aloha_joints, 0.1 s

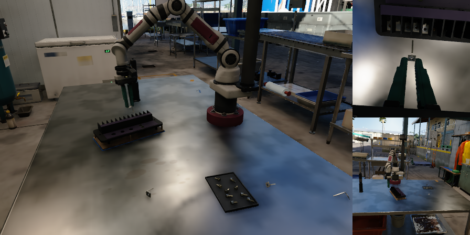R joints 13 41 89 -15 63 43, 430 -92 100, -6 4 -100, 96 28 -4, 13. Camera 518 965 480, -25 -88 -40, -96 29 -2
[0.225, 0.714, 1.545, -0.270, 1.106, 0.745, 0.16]

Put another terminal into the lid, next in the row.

[0.146, 0.715, 1.508, -0.290, 1.079, 0.850, 0.13]
